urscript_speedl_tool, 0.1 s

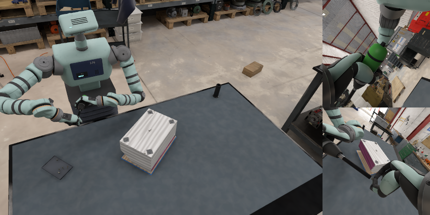R -390 855 743, -1 98 20, 100 0 7, 0, tips 15 34 90, 16 45 91, 5 38 53. L -432 881 902, -76 56 -33, 59 81 4, 0, tips 13 -35 102, 18 -40 104, 4 -37 101. Base. Camera 1151, 4 69 72, 100 -5 0

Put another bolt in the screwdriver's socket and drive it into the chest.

speedl(in_tool([0.012, 0.005, 0.009, -0.18, -0.01, 0.14]), a=5) # right
rq_move(254) # right
set_thumb([0.000, 0.000, 0.000]) # right
set_index([0.000, 0.000, 0.000]) # right
set_middle([0.000, 0.000, 0.000]) # right
speedl(in_tool([0.000, 0.000, 0.000, 0.00, 0.00, 0.00]), a=5) # left
rq_move(255) # left
set_thumb([0.000, 0.000, 0.000]) # left
set_index([0.000, 0.000, 0.000]) # left
set_middle([0.000, 0.000, 0.000]) # left
set_base([0.000, 0.000, 0.00])
